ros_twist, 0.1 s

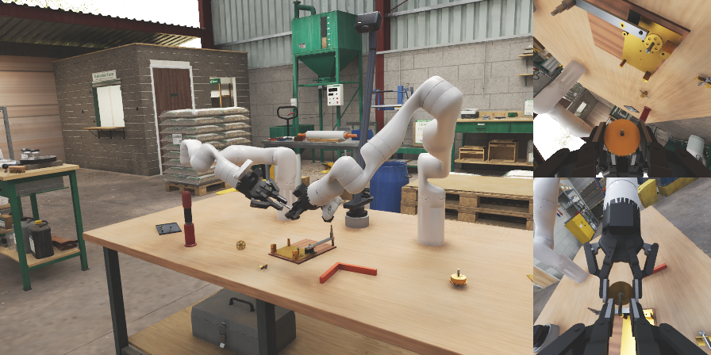R 492 -31 964, -27 83 -48, 87 0 -49, 20. L 478 23 944, -28 -83 -48, 87 0 -50, 43. Camera 1568 829 1297, -75 -63 -18, -64 77 -5

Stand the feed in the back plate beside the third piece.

right_twist: {linear: {x: 0.000, y: 0.000, z: 0.000}, angular: {x: 0.00, y: 0.00, z: 0.00}}
right_gripper: {position: 0.000}
left_twist: {linear: {x: 0.000, y: 0.000, z: 0.000}, angular: {x: 0.00, y: 0.00, z: 0.00}}
left_gripper: {position: 0.034}
